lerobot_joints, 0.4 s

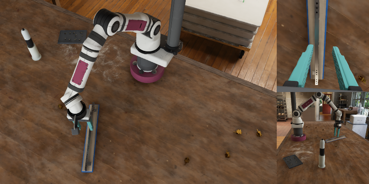R joints 8 45 92 -15 54 133, 432 -63 816, -5 -1 -100, 43 -90 -1, 40. Camera 763 382 1848, -48 -27 -84, -49 87 -1
{"j1.pos": 7.8, "j2.pos": 45.0, "j3.pos": 91.6, "j4.pos": -15.3, "j5.pos": 53.7, "j6.pos": 133.2, "grip.pos": 50}

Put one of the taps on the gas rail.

{"j1.pos": 16.4, "j2.pos": 53.7, "j3.pos": 75.0, "j4.pos": -26.6, "j5.pos": 76.3, "j6.pos": 133.7, "grip.pos": 59}
